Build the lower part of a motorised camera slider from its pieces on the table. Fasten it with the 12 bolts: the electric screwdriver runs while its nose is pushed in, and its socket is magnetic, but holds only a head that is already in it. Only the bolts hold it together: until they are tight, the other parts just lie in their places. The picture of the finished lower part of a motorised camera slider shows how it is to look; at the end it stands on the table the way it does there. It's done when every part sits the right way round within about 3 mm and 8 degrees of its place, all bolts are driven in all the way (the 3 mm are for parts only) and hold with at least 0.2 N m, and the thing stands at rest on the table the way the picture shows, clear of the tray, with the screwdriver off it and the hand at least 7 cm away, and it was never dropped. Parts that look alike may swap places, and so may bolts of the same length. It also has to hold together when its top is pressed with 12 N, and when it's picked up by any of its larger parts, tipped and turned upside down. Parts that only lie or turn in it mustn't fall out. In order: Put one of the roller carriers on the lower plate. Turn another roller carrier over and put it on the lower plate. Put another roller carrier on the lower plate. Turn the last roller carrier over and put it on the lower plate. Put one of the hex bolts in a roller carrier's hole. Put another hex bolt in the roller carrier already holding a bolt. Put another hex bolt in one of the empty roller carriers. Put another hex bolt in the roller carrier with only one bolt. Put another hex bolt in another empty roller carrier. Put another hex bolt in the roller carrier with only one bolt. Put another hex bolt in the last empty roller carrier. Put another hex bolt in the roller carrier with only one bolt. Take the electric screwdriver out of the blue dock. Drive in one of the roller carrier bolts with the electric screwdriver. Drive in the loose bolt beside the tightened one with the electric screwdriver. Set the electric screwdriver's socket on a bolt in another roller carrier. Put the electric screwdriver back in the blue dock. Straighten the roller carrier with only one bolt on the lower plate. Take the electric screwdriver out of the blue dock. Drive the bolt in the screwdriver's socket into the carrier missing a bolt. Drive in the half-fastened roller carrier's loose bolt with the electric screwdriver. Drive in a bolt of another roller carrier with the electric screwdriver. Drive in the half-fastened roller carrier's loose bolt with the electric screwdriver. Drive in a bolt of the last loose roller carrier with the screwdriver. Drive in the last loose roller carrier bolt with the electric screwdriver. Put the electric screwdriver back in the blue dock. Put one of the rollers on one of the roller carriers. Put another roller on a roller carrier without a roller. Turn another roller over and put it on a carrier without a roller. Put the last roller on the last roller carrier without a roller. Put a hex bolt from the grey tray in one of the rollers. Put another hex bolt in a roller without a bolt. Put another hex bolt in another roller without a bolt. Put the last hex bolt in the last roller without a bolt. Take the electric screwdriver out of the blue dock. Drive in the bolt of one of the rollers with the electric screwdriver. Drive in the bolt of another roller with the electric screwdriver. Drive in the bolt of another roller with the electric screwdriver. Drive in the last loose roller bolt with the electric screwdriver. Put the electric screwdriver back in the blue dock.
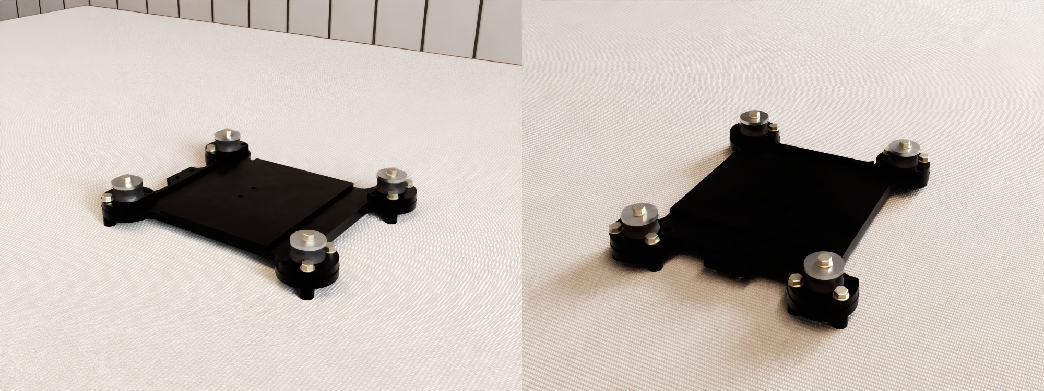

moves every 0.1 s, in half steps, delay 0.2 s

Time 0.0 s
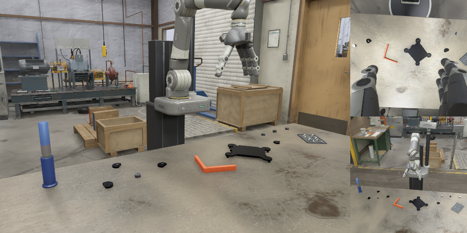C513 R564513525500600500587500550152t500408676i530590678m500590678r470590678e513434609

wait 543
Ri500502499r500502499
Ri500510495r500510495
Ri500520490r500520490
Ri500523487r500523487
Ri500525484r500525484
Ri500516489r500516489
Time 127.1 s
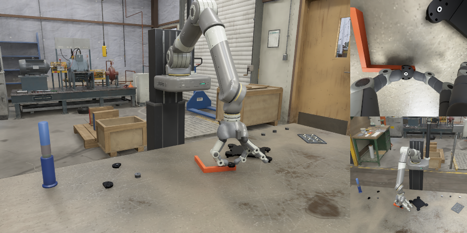C513 R555600484505600501598495519024t500473658i530624658m500520660r470624657e530453539

Rt500503499i500494505m500496499r500493505
Ri500496503r500493505
Rr500492505
hold
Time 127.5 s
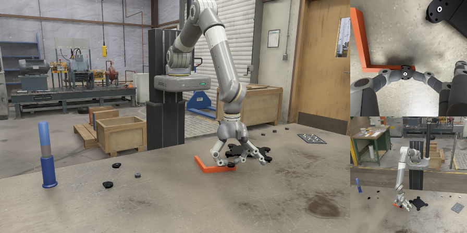C513 R555600484505600501598495519023t500473658i530616665m500519660r470614665e530453539

Rr500495503
R500488500r500497502
R501474502
R515462508500504500500
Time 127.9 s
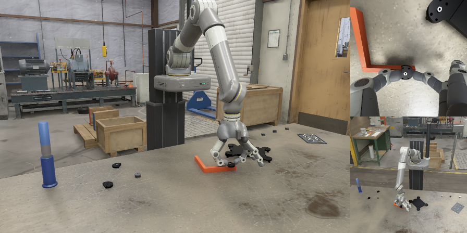C513 R555600484505600501598495519023t500473658i530611668m500519660r470607670e529452540

R535456517500512500500
R559462526500520500500
R577474535501524502500
R585488538501528502500
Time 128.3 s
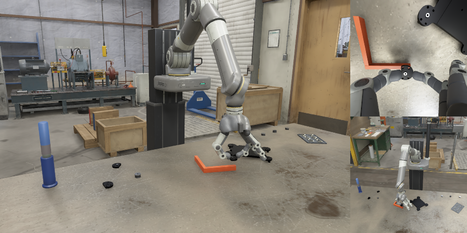C513 R559592485505600501599495515023t500473658i530611668m500519660r470605671e531447543

R586496537500528500500
R588502539500528500500
R585504538500528500500
R578512536500526500500
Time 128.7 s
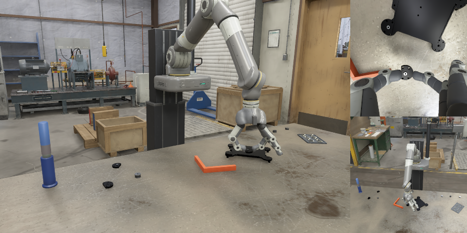C513 R577589493505600500600495494023t500473658i530611668m500519660r470605671e544444550

R567518533500522500500
R549514524500516497500
R529508512499508498500
R511504507500504500500
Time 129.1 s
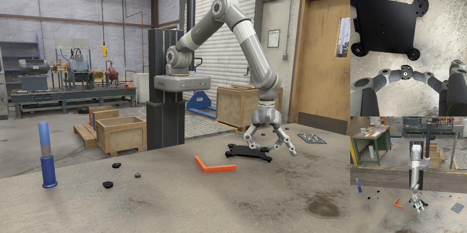C513 R596592502505600499596495473023t500473658i530611668m500519660r470605671e558448557

hold
hold
R500500500
hold
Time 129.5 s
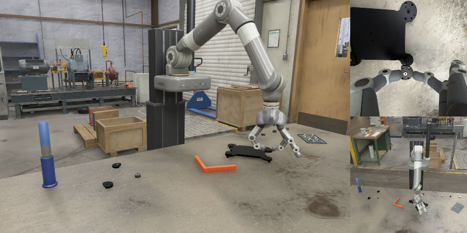C513 R598593503505600499595495470023t500473658i530611668m500519660r470605671e559448558

hold
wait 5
R501502502
R506512510
R511524519500500503500m500495498
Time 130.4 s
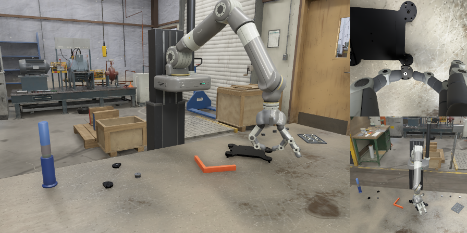C513 R598593503505600499595495470023t500473658i530611668m500519660r470605671e559449558

R510530521501498504500
R507528515500498503500
R504524507
R503516503
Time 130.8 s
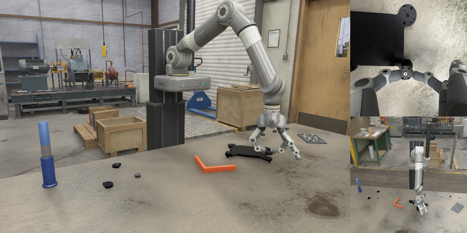C513 R600598507503600500595497470023t500473658i530611668m500519660r470605671e563452558

R500510500
R500506500
R500504500
R500504500
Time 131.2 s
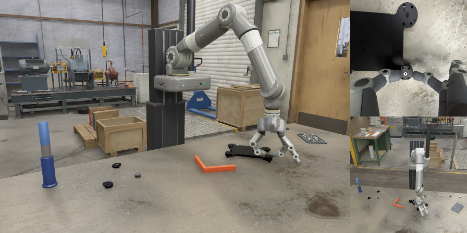C513 R601601507503600499596497471023t500473658i530611668m500519660r470605671e564454558

hold
hold
hold
hold
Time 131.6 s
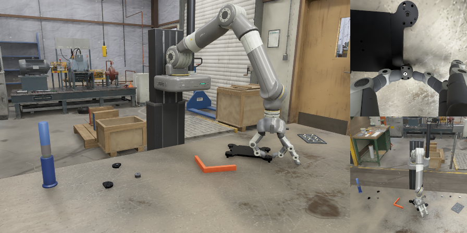C513 R601602507503600499596497471023t500472658i530611668m500519660r470605671e564454558

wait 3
R499502498
R500502497
hold
Rt500504499
R501500502
hold
Rm500497499
hold
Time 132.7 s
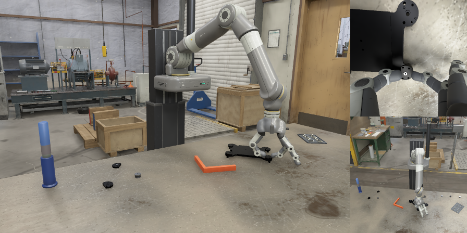C513 R600602507503600499596497471019t500473658i530611668m500516659r470605671e564455557

R500500503
R498500501
hold
R499502498
R502502499m500497499
Rt500503499m500499499r500501499
Rm500497499
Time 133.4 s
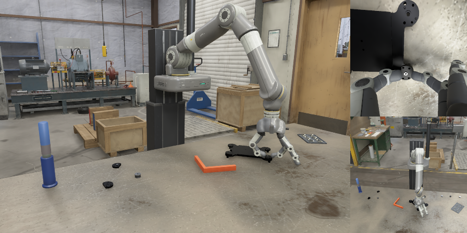C513 R600602507503600499596497471018t500474658i530611668m500515659r470606671e564455557

Ri500504497r500502499
Ri500505496m500498500r500503498
Rr500504498
Ri500506495m500499500r500504497
Ri500507495r500505497
Ri500508494r500506496
Rt500502499m500501500
Rt500499500i500505496m500506501r500507495
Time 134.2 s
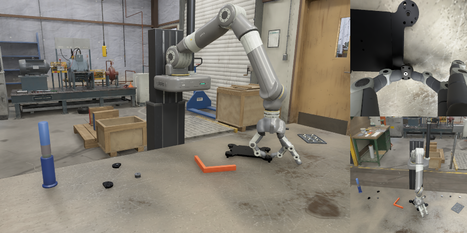C513 R600602507503600499596497471018t500474658i530613667m500515659r470611667e564455557

Rt500496501i500505496m500511501r500509493
Rt500496500i500505495m500513501r500509493
Rt500496500i500505495m500512501
Ri500505496m500506500
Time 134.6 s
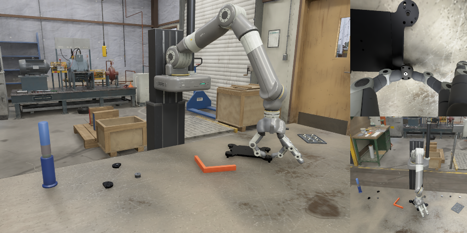C513 R600602507503600499596497471025t500472658i530620661m500520659r470621660e564455557

Ri500503497m500502500
Ri500505496r500502498
Ri500502498
Rt500499501
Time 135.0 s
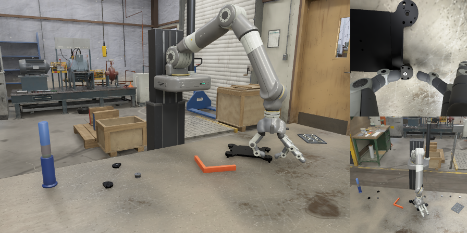C513 R601602507503600499596497471036t500470657i530623659m500529660r470623658e564455557

hold
hold
hold
hold
Rt500499501
hold
hold
hold
hold
hold
hold
hold
Rt500498501
hold
hold
hold
hold
hold
hold
hold
hold
hold
hold
hold
hold
Rt500498500
hold
hold
hold
hold
Rt500499501
hold
hold
hold
hold
Rt500499501
hold
hold
hold
hold
hold
Rt500500501
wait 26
R500500500
R500490500
R500476500
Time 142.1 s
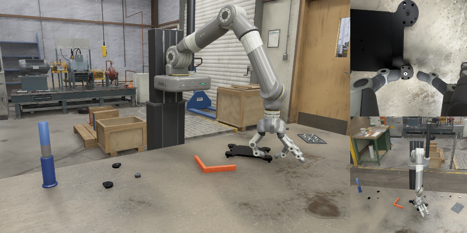C513 R600602507502600499596497471036t500469658i530625657m500529660r470623659e564455557

R483464499500504500500
R456462498500512500500t500500499e481462511
R431468496500518500500
R414476494500520500500t500498499m500501500
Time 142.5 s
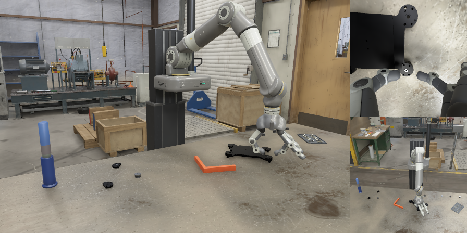C513 R598596507503600499595497468037t500469659i530625657m500529660r470623659e561448559

R405484493500522500500t500496500m500504500
R403486493502524499500t500496500
R403486493503524500500
R404488492501524502500
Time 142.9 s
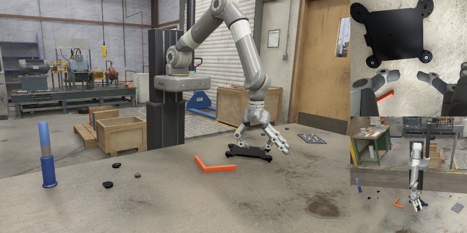C513 R578591506503600498588496453041t500467658i530625657m500531660r470623659e550440558

R404492492500524500500
R404494492500524500500
R403494490500524500500
R403496493500526500500
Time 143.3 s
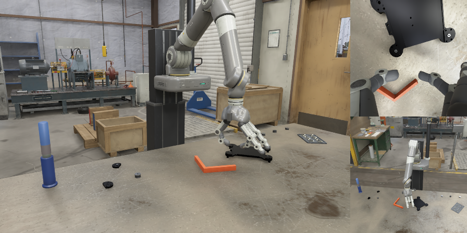C513 R559589505503600498579496439044t500465658i530625657m500533660r470623659e542436557

R403498493501524502500
R403500493501524502500
R403500493500524500500
R404500492500524500500
